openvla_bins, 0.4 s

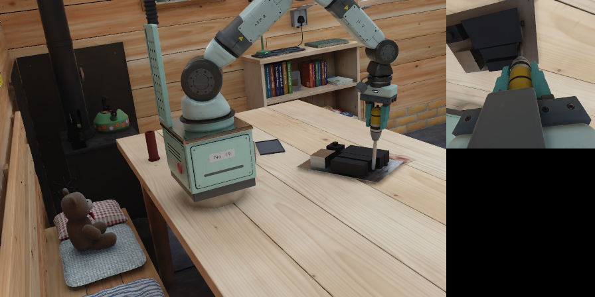R 471 -77 1444, 6 92 38, 75 21 -63, 35. Camera 622, -11 -94 -33

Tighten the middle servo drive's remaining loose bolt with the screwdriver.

128 132 130 128 128 128 0
